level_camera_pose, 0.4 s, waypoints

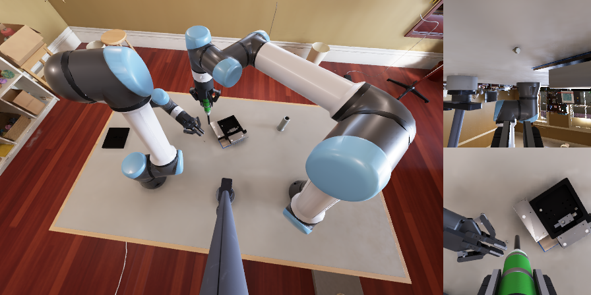R -70 536 480, 0 100 2, 99 0 -12, 31. L -129 750 449, 76 29 -57, 60 0 80, 12. Camera 842, 0 91 42, 100 0 0
R483634370500600502599500488031 L468687362576529443560500580012

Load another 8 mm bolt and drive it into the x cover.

R492647380500600503599500488000 L459686367575533443563488577011
